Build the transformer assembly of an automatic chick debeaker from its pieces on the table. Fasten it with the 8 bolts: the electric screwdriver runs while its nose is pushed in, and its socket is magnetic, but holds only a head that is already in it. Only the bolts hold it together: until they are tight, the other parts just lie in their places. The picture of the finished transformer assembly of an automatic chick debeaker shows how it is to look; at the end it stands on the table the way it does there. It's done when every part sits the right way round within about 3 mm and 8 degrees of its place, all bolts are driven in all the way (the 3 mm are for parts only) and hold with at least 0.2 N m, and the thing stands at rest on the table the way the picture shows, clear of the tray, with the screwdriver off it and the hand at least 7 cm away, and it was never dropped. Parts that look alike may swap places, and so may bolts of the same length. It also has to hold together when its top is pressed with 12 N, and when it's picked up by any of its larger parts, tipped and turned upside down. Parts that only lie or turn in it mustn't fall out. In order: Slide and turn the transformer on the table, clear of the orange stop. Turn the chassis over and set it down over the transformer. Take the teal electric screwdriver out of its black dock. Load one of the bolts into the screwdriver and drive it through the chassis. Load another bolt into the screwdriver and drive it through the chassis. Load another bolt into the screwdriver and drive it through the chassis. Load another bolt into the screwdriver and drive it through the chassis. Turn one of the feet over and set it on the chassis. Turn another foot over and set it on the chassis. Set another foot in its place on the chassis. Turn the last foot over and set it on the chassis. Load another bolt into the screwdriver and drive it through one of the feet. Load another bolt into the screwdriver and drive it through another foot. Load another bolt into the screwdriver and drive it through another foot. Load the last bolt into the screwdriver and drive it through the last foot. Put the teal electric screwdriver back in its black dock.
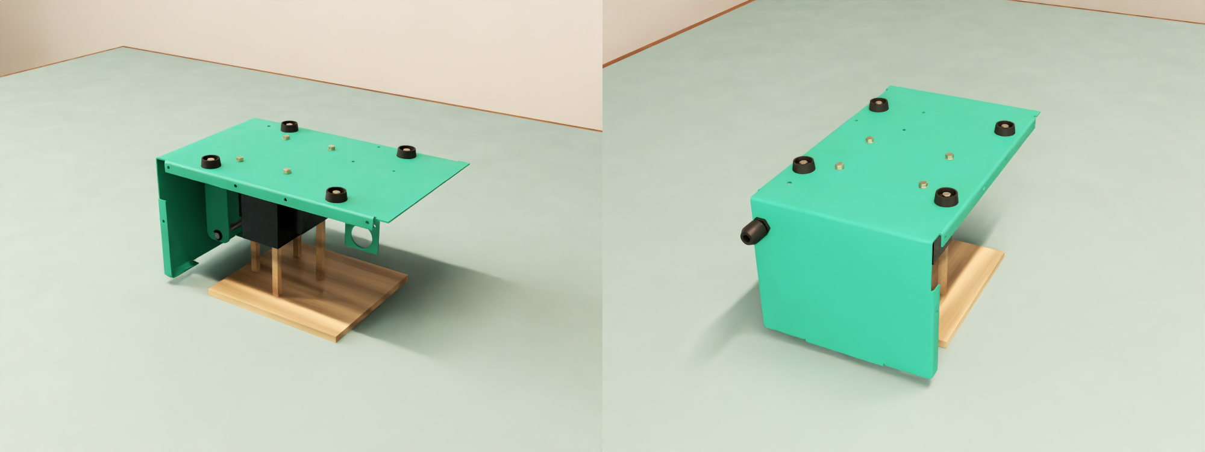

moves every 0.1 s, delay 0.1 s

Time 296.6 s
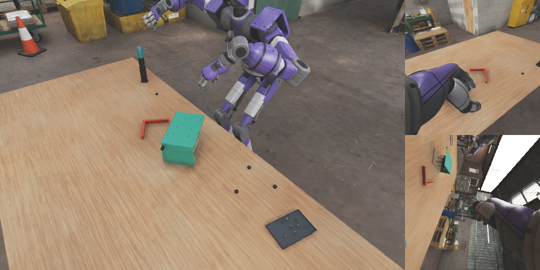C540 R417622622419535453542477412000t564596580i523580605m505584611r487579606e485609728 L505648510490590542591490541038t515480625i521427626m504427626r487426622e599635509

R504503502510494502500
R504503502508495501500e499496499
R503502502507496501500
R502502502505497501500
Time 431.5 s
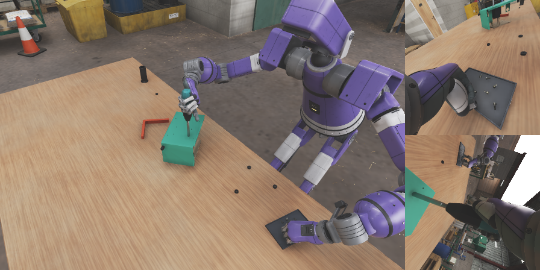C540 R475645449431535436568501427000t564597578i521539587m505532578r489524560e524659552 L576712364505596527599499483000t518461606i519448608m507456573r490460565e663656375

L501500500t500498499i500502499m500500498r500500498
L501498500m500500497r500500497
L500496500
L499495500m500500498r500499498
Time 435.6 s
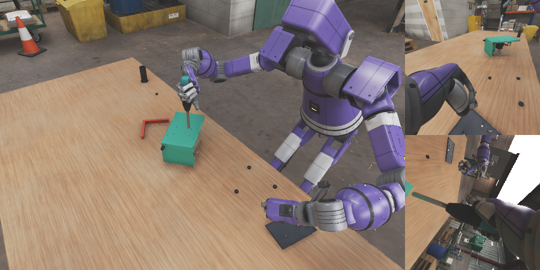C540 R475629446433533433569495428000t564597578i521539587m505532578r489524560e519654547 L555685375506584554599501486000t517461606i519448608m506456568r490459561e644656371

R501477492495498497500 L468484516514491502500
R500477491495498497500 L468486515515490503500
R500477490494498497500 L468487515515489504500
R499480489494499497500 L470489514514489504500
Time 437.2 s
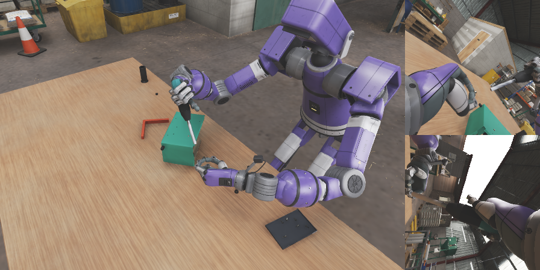C540 R475618420449510415571450451000t564596578i521538587m505532578r489524560e520665517 L498660404452511587588502548000t517461606i519448608m506456568r490459561e615671388

R501501493 L490496505
L498498502501499501500
hold
hold
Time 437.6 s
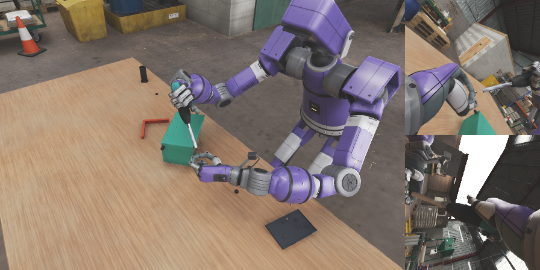C540 R475618417450508414571447454000t564596578i521538587m505532578r489524560e521667513 L494658406448505585585500552000t517461606i519448608m506456568r490459561e612672390

hold
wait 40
Lt501497499
hold
hold
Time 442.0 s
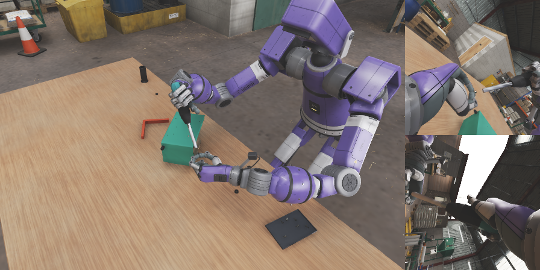C540 R475618417450508414571447454000t564596578i521538587m505532578r489524560e521667513 L494658406448505585585500552000t518461606i519448608m506456568r490459561e612672390

hold
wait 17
Lt500498498
hold
hold
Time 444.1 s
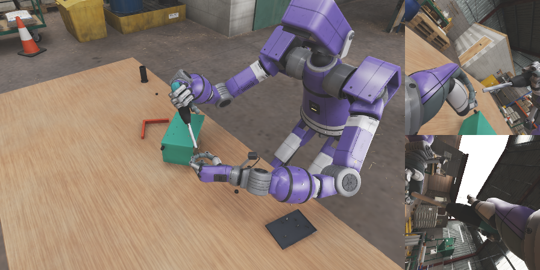C540 R475618417450508414571447454000t564596578i521538587m505532578r489524560e521667513 L494658406448505585585500552000t518461606i519448608m506456568r490459561e612672390

hold
hold
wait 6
Lt500497498
Lt501495498i501503499m500500498r500499498
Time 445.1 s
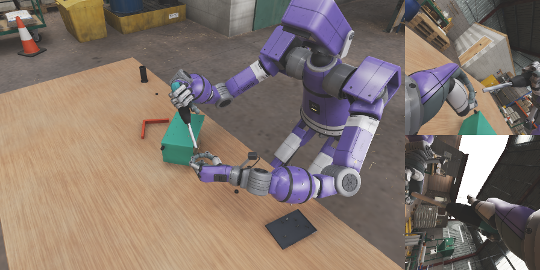C540 R475618417450508414571447454000t564596578i521538587m505532578r489524560e521667513 L494658406448505585585500552000t518461606i519448608m506456568r490459561e612672390

Li501503498m500500497r500500497
Li501504498r500499497
Lt500495497m500499497r500499497
hold
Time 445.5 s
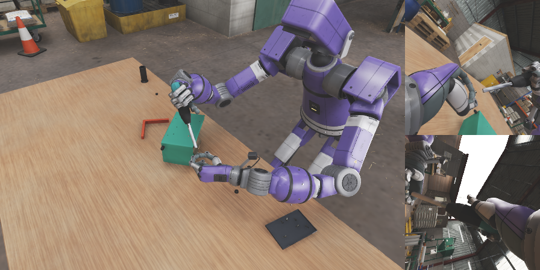C540 R475618417450508414571447454000t564596578i521538587m505532578r489524560e521667513 L494658406448505585585500552000t518460606i520448608m506456566r490458558e612672390

hold
hold
Lm500500499
hold
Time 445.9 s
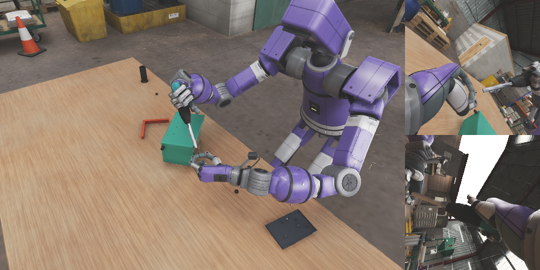C540 R475618417450508414571447454000t564596578i521538587m505532578r489524560e521667513 L494658406448505585585500552000t517460606i520448608m506455564r490457556e612672390

Lr500500499
R500500500 Lt501495497
R501503497
R503505494
R503506495
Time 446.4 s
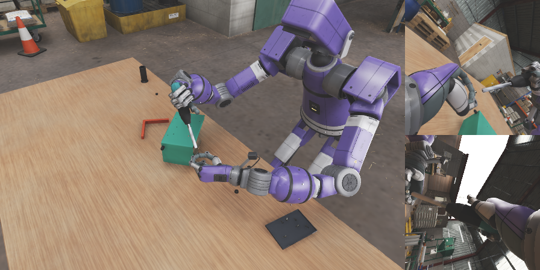C540 R475619417450508414571447454000t564596578i521538587m505532578r489524560e521667513 L494658406448505585585500552000t518460606i520448608m506455563r490457556e612672390

R502505498
R501504499
R500502500
R500501499
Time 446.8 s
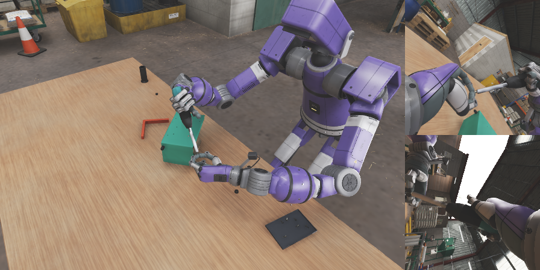C540 R476621415450508414571447454000t564596578i521538587m505532578r489524560e522669512 L494658406448505585585500552000t518460606i520448608m506455563r490457555e612672390

R501500499
R502500498
hold
R501499498
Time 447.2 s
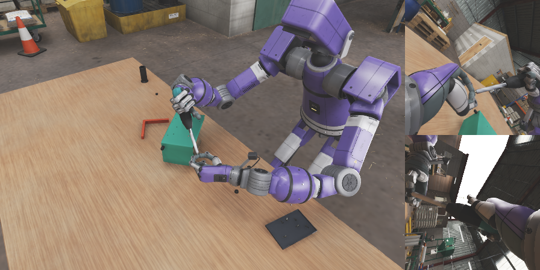C540 R476622415450508414571447454000t564596578i521538587m505532578r489524560e523669512 L494658406448505585585500552000t518460606i520448608m506455563r490457555e612672390

R501498498501500500500
R503497496504502500500
R504496494508505501500i500499491
R504496493510508500500
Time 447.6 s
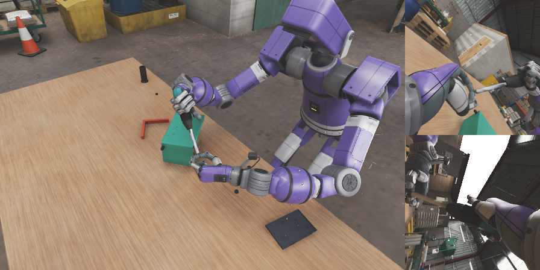C540 R476621413449510415571448452000t564596578i521538587m505532578r489524560e522668512 L494658406448505585585500552000t517460606i520448608m506455563r490457555e612672390

R504497493511511499500
R504498494511513499500
R503497494511514499500
R502497496510515498500
